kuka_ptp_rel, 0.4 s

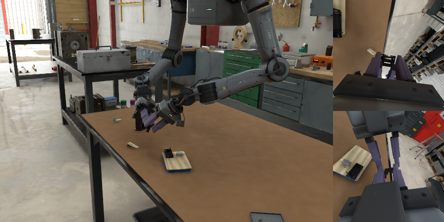R joints 1 9 -28 77 -42 -4 -49, 397 80 159, 30 88 -38, 78 1 63, 24. L joints -17 19 -15 102 -28 -27 -50, 402 112 152, 55 -50 -67, 77 1 63, 39. Torso joints 627. Base. Camera 944 1218 594, -47 -84 -29, -87 49 1

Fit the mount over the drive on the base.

R: GRIP(15.0)
L: PTP_REL {A1 1.12, A2 -0.79, A3 -0.72, A4 -1.83, A5 0.66, A6 0.26, A7 -0.72}
